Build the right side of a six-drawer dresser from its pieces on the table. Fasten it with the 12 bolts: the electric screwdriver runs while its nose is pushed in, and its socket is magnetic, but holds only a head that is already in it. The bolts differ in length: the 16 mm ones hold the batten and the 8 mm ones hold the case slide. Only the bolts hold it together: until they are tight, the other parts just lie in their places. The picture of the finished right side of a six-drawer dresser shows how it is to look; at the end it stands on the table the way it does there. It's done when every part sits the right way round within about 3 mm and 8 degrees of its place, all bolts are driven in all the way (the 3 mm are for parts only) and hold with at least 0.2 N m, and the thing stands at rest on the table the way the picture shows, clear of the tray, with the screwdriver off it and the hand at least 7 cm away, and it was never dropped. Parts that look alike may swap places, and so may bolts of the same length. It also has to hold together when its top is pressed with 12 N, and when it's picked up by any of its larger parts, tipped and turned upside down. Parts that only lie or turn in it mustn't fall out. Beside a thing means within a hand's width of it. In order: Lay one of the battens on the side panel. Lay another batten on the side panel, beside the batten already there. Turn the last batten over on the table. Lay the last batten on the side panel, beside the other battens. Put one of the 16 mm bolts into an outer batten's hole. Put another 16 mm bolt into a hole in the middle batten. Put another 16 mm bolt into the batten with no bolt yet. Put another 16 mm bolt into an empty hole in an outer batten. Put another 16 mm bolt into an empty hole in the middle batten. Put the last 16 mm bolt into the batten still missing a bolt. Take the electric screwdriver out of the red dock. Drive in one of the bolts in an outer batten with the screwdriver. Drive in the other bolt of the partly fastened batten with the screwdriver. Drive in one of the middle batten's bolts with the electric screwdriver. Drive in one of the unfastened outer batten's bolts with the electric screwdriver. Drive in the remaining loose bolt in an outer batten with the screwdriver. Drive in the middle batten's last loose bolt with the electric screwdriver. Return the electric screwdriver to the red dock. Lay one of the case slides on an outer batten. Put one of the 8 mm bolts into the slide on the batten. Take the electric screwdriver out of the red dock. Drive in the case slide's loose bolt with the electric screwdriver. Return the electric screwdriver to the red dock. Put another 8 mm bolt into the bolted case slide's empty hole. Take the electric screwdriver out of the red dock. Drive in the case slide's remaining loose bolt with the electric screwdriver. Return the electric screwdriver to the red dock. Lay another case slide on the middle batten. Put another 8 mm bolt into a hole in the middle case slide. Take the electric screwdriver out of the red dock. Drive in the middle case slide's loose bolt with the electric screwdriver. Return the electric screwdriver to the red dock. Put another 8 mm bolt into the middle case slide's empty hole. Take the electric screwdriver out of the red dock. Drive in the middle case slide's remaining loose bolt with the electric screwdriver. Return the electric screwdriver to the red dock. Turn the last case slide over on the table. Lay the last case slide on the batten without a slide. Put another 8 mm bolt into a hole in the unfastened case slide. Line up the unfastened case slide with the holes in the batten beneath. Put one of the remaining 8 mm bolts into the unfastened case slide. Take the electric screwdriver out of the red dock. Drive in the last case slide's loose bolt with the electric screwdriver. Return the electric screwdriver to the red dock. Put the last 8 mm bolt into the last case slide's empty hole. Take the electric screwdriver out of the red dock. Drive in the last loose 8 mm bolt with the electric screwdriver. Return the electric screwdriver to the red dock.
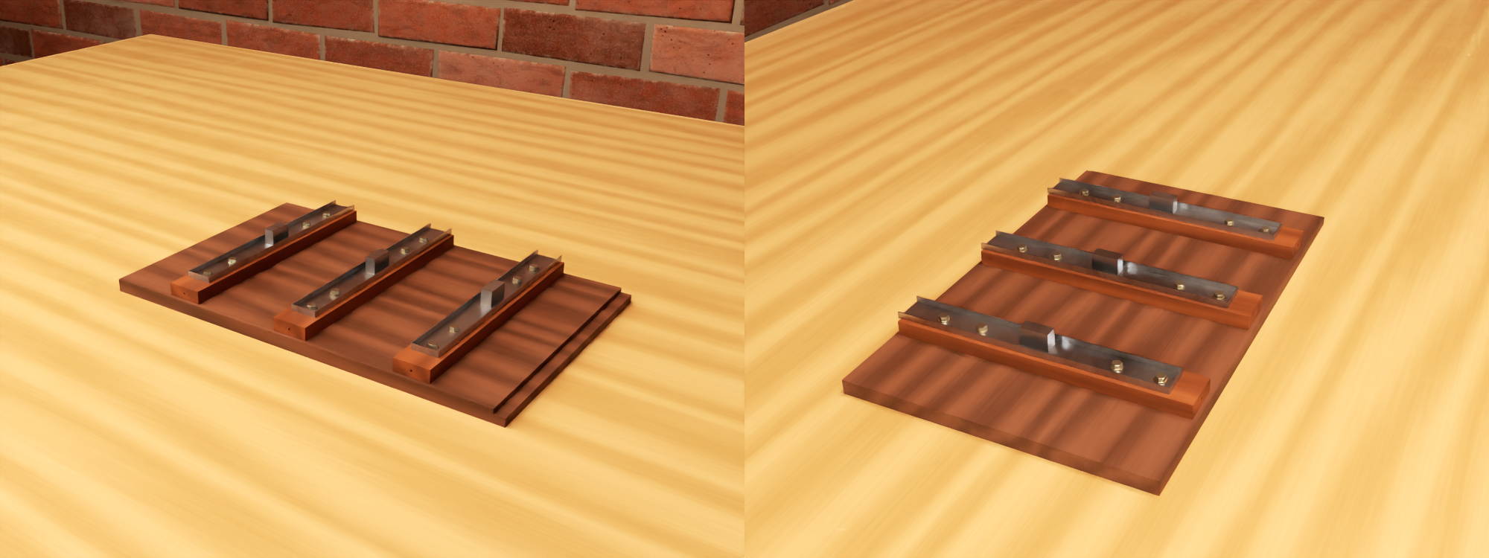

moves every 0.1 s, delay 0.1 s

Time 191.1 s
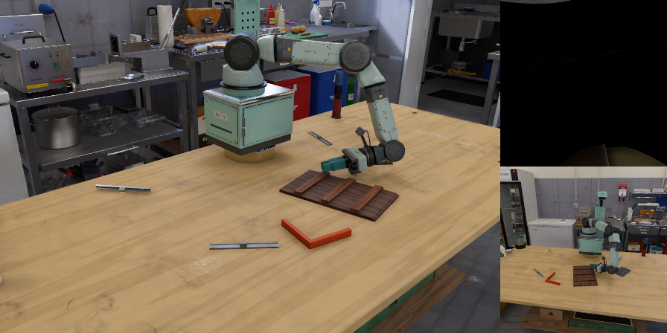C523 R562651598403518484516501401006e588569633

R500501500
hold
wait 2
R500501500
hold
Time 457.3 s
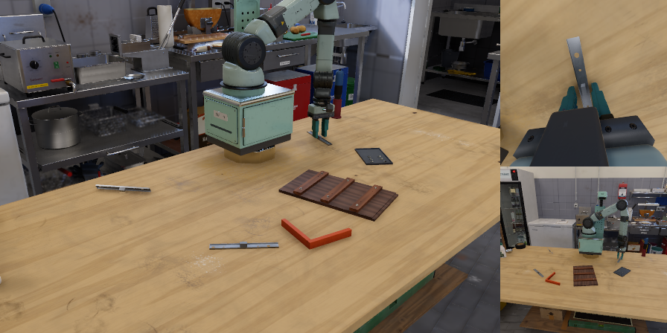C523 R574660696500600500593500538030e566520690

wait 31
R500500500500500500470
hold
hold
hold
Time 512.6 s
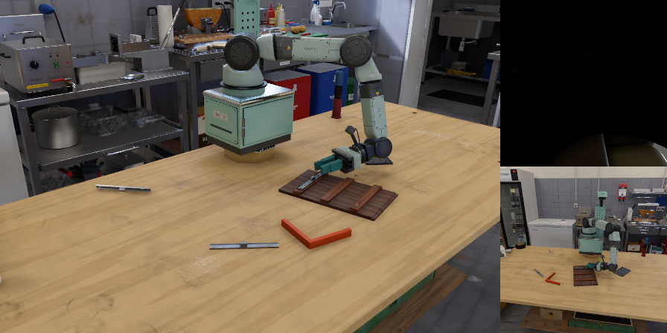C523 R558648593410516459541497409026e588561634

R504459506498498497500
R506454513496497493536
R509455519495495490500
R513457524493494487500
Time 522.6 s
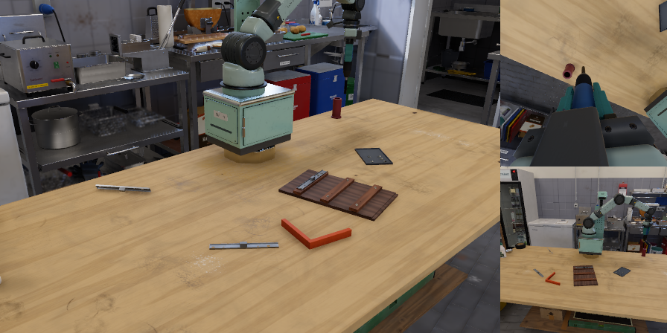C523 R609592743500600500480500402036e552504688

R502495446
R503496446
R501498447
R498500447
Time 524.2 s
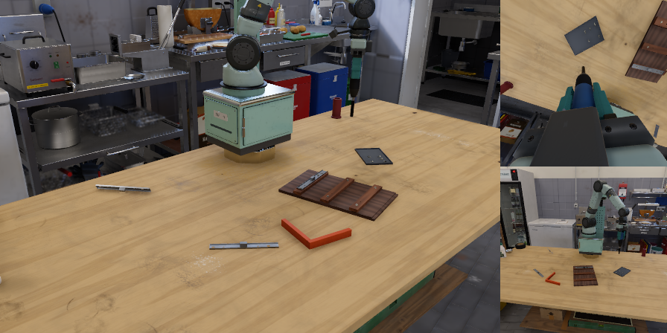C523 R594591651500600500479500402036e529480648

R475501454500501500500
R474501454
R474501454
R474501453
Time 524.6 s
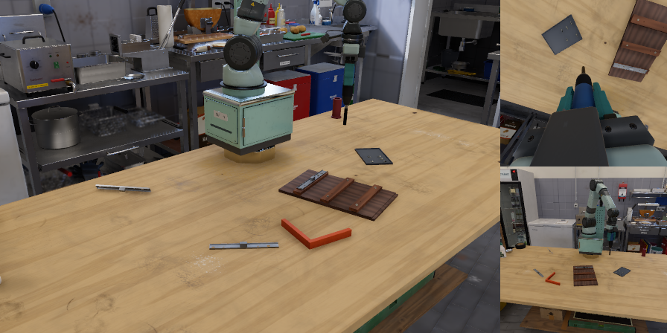C523 R583591630500600500478500402036e522478643

R473504455
R470508455
R472514458
R474518459
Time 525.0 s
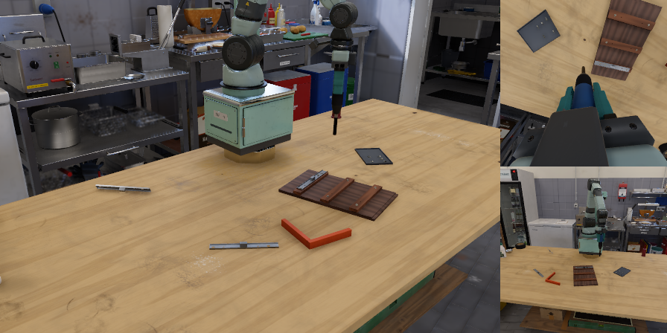C523 R570595610500600500478500402036e520478638

R477524462
R482530468500501500500e522511477
R488530479
R493525490
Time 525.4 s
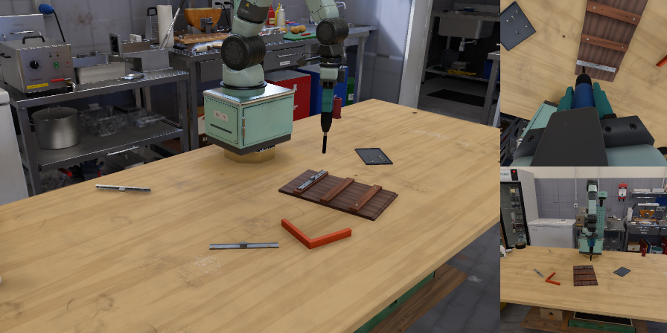C523 R561606595500600500477500403036e528483628

R496520495
R499515498
R501509500
hold
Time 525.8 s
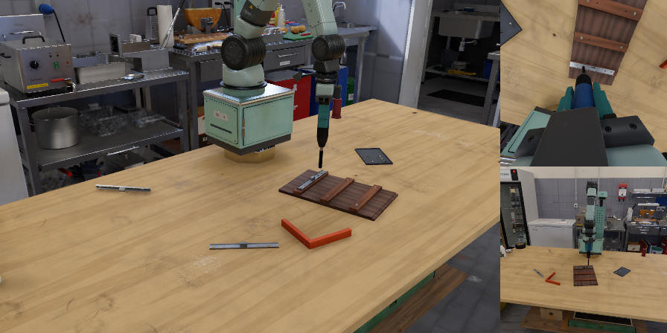C523 R560615593500600500477500403036e533486623

R500499500
hold
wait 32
R499501500
R498502500
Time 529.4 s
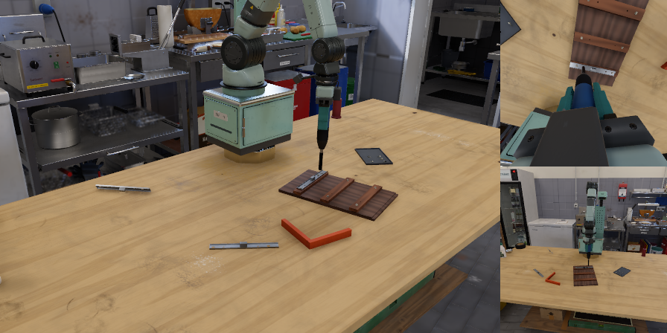C523 R560615593500600500477500403036e533486623

R497503501
R497503501
R497504500500501499500
R498503500
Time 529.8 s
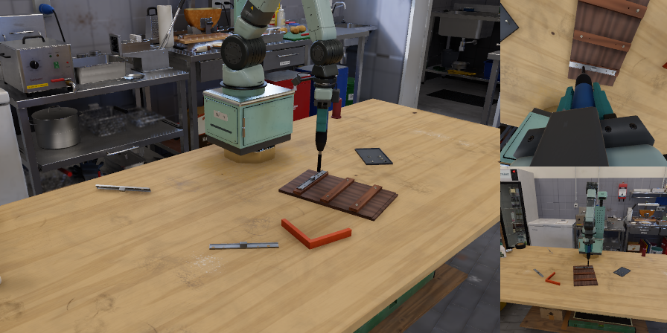C523 R559617593501600500477500403036e533486622

R499502500
hold
R500500500
R500500500
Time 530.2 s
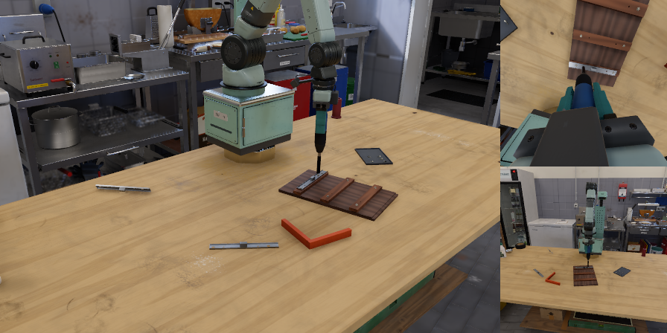C523 R558618593501600500476500403036e533487621

R500500500
R500500500
R500500500
R500500500
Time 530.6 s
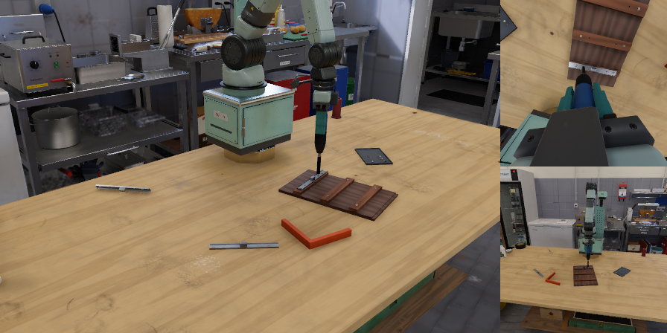C523 R558619593501600500476500403036e534487621

R500500500
R500500500
R500500500
R500500500
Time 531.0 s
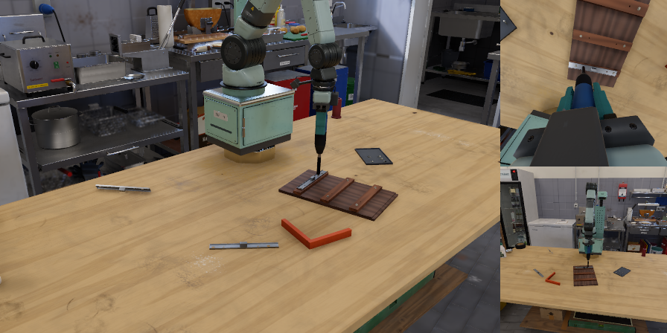C523 R558619593501600500476500403036e534487620

R500500500
R500500500
R500500500
R499500500
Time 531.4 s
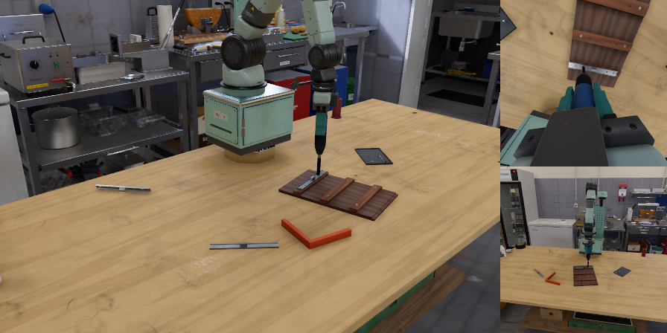C523 R558620593501600500476500403036e534488620

R500500500
R500500500
hold
hold
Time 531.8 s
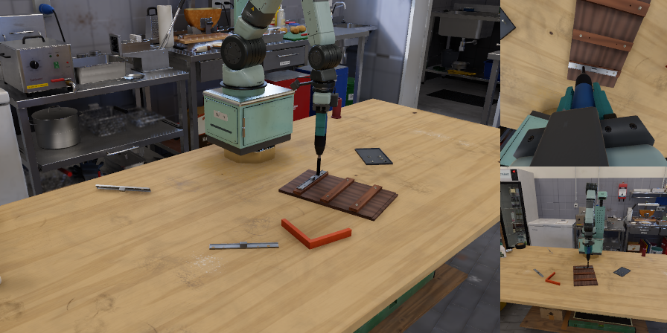C523 R558620593501600500476500403036e534488620

R500500500
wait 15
R500499500
hold
R500500500
hold
hold
hold
hold
hold
hold
hold
Re487500484
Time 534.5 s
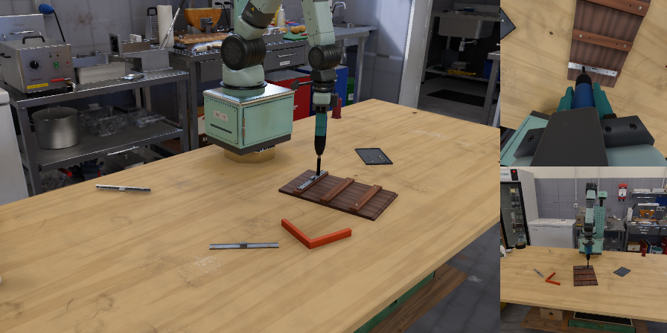C523 R558620593501600500476500403036e534488620

hold
hold
hold
hold
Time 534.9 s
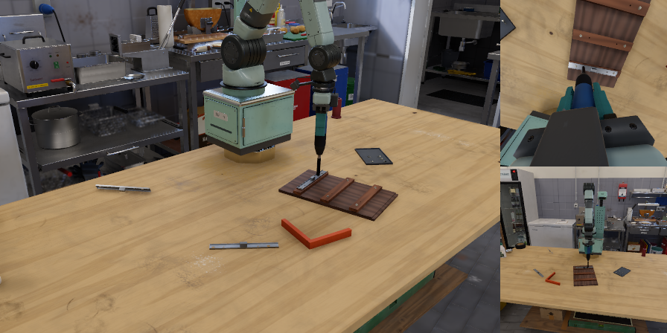C523 R558620593501600500476500403036e531488616

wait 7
R500500501
R499501502499500499500
R499502502
hold
R500502500
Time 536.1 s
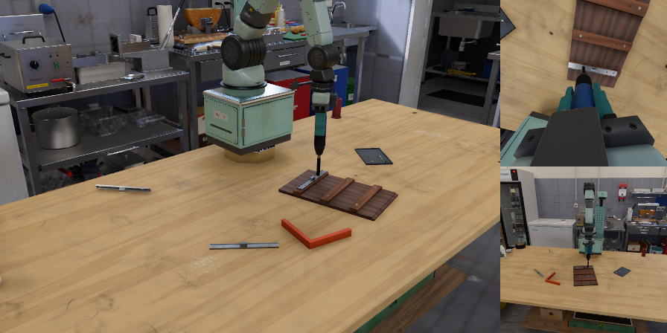C523 R558620594502600499476499403036e531488617

hold
R500502500
hold
R500502500
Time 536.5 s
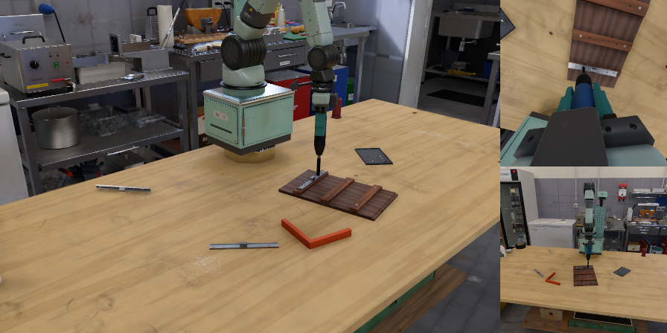C523 R558621594502600499476499403036e531488616

R500503501
hold
R500502500
hold
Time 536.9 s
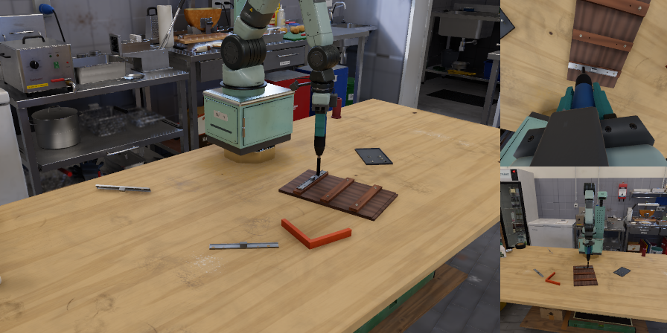C523 R558621594502600499476499403036e531488616

hold
hold
hold
R500503501
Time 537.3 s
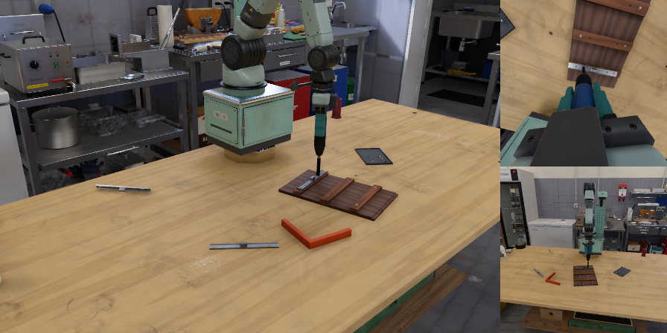C523 R558621594502600499476499403036e531488616

hold
hold
hold
hold
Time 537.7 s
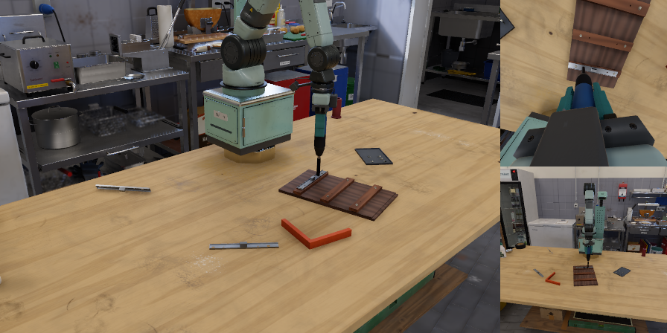C523 R558621594502600499476499403036e532488616

R500502500
hold
hold
hold
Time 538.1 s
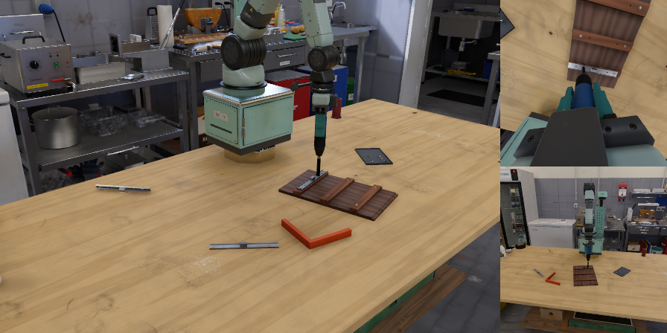C523 R558621594502600499476499403036e532488616

R500503500
hold
hold
hold
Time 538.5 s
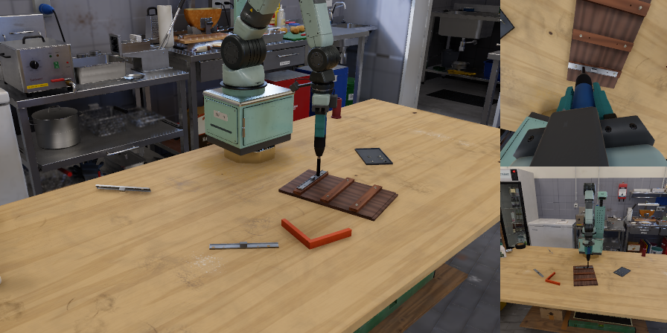C523 R558621594502600499476499403036e532488616

hold
hold
hold
hold
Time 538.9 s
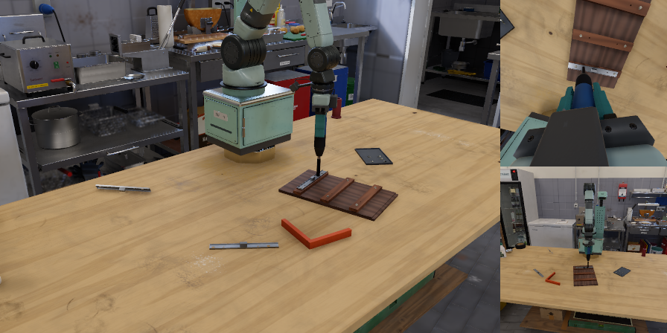C523 R558621594502600499476499403036e532488616

hold
R500503501
hold
hold
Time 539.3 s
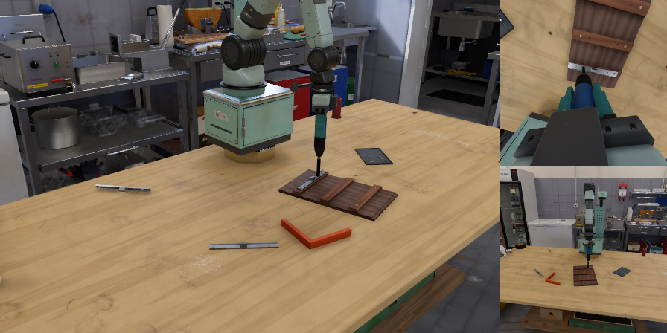C523 R558622594502600499476499403036e532488616

hold
hold
hold
hold
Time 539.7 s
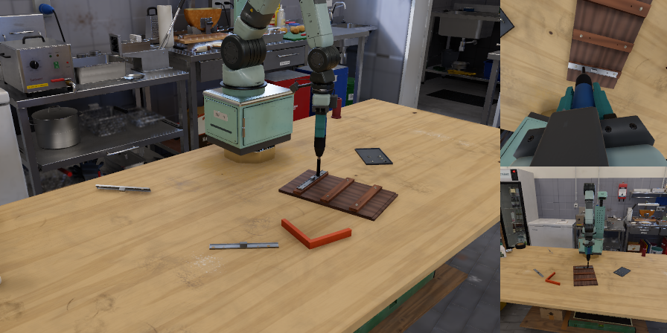C523 R558622594502600499477499403036e532488616

Re496502492
hold
R502501502500500502500
R505499504497499504500
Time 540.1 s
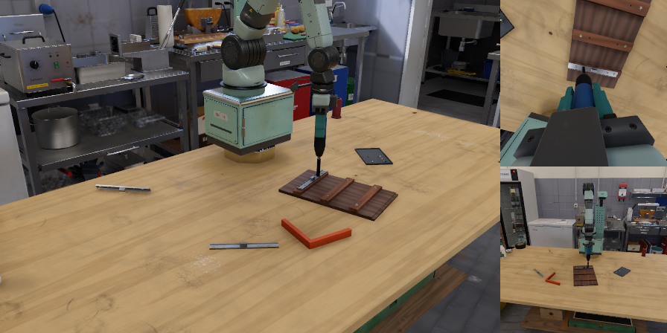C523 R559621594500600498476498403036e532488616

R507501509494499507500
R510503514490500508500e533505534
R512505518487500510500e537508541
R513505519487500510500
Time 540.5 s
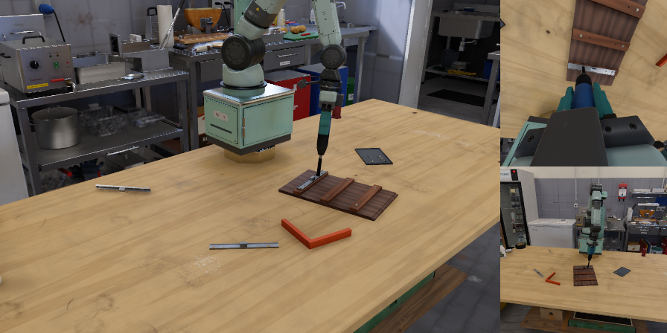C523 R563622599488598483479480404035e545490631

R511505518488500509500
R509506514491500507500
R506501508495500504500
R502497503
